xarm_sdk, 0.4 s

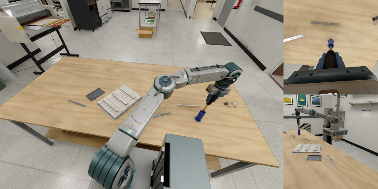R -416 -474 230, 1 0 -100, -97 -23 -1, 29. Base. Head -80 47. Camera -63 71 789, 12 -67 -73, -98 -17 0
arm.set_servo_cartesian([-416.0, -474.4, 230.2, -179.5, -0.1, -76.5])
arm.set_gripper_position(227)
base.move(0.0, 0.0, 0.0)
head.move(-80.0, 46.8)

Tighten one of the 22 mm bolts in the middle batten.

arm.set_servo_cartesian([-388.7, -476.1, 288.4, -179.5, -0.1, -76.0])
arm.set_gripper_position(150)
base.move(0.1, 0.0, 0.0)
